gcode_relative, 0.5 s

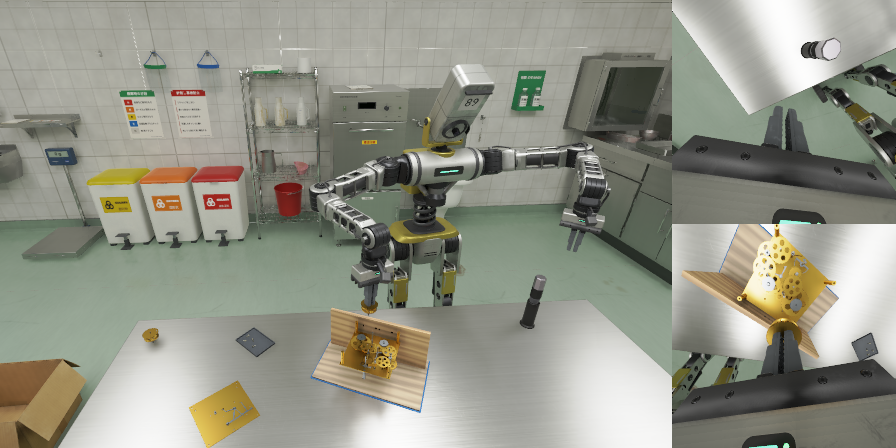R 457 -421 1002, 1 -4 -100, 24 -97 4, 4. L 431 298 1055, -1 -1 -100, -77 -64 1, 7. Base. Camera 1222 -718 1650, -87 22 -44, 25 97 0

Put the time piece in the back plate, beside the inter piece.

T1 G91 G1 X-1.2 Y-1.2 Z-41.7 A0.0 B-0.7 C0.0 S0.0
T2 G91 G1 X0.0 Y0.0 Z0.0 A0.0 B0.0 C0.0 S8.3
